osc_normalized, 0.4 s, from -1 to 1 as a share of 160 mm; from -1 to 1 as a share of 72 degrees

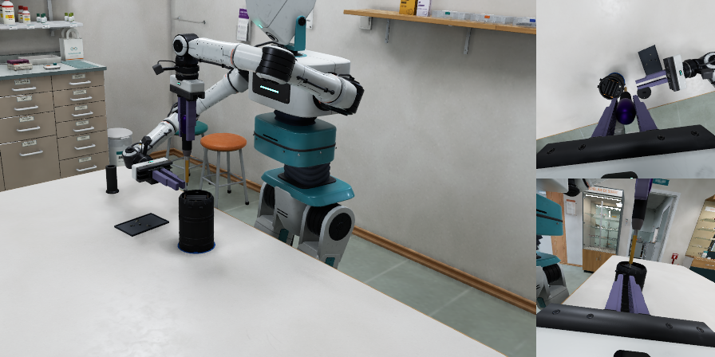R 440 -60 158, -18 98 -8, 98 18 0, 13. L 438 -2 336, 1 -1 -100, 0 -100 1, 35. Base. Camera 1179 1447 805, -55 -76 -35, -82 57 4

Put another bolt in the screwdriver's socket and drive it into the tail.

[0.000, 0.000, 0.000, 0.000, 0.000, 0.000, 0.80, -0.003, 0.411, -0.009, 0.000, 0.000, 0.000, 1.00, 0.000, 0.000, 0.000]
